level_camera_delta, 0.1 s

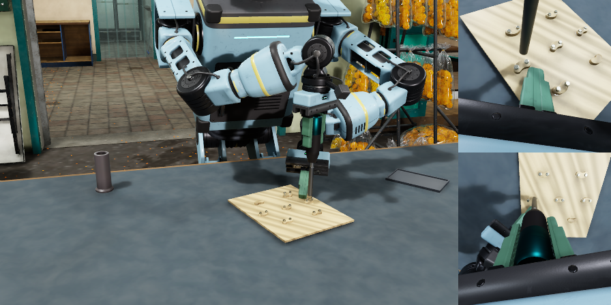R 199 338 1079, 0 100 1, -72 0 -70, 35. L 189 491 1114, -22 58 -79, -96 0 27, 0. Base. Camera 513, 0 32 95, 100 0 0

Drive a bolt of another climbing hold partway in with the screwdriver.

R501498497500500500490 L501506501502500500500 B500500500
